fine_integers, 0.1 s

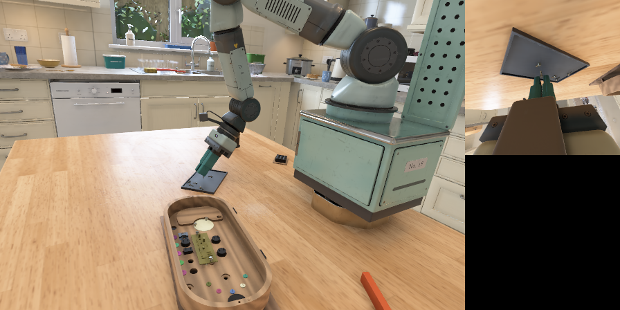R 293 -293 32, 57 -2 -82, 3 100 0, 6. Camera 606 414 370, -47 -81 -35, -87 48 7
29268,-29333,3249,359,25303,-166,624

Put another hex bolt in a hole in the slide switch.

29440,-28933,4552,163,25364,-16,1228
